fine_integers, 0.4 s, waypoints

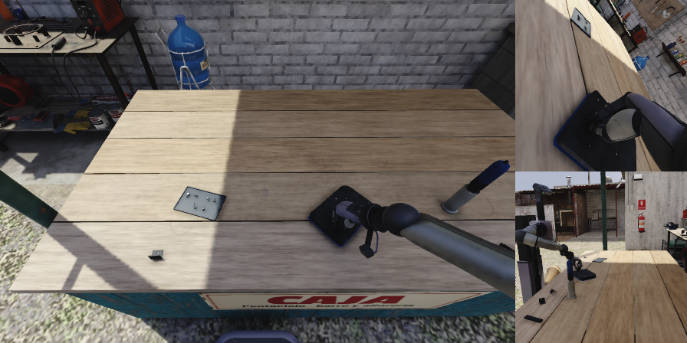R 426 -236 42, 4 -1 -100, 80 60 2, 0, tips 12 33 104, 19 43 106, 5 45 105, -9 36 47. Base. Head 0 50. Camera 127 -2 637, 64 0 -77, 0 -100 0
42584,-23603,4178,13854,27754,122,0,1247,3346,10401,1913,4325,10566,540,4463,10502,-867,3607,4703,0,0,0,-5,8712

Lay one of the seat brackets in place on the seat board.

42622,-23810,4107,13876,27786,264,0,1517,4430,10005,1771,3679,10328,514,3935,10200,-864,3536,4722,-11,-3,-5,-4,8712
